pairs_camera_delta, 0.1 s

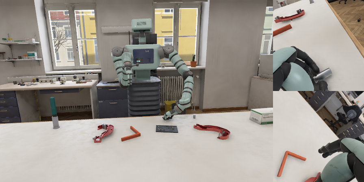R -46 -57 1146, 3 97 22, 5 22 -97, 81, tips 13 -10 103, 18 89 104, 3 89 105. L 245 231 1293, -15 78 61, 92 -11 37, 11, tips 15 -22 90, 14 -56 91, 5 -36 62. Base. Camera 515, -3 -97 -22

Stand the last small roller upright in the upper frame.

R: position x=+0 y=+0 z=+0 rotation rx=+0.0 ry=+0.0 rz=+0.1 | L: position x=+0 y=+1 z=+1 grip=-4 thumb thumb_x=+0 thumb_y=-4 thumb_z=+0 index index_x=+0 index_y=+3 index_z=-1 middle middle_x=+0 middle_y=+0 middle_z=-1 | base forward=+0 left=+0 turn_left=+0.0
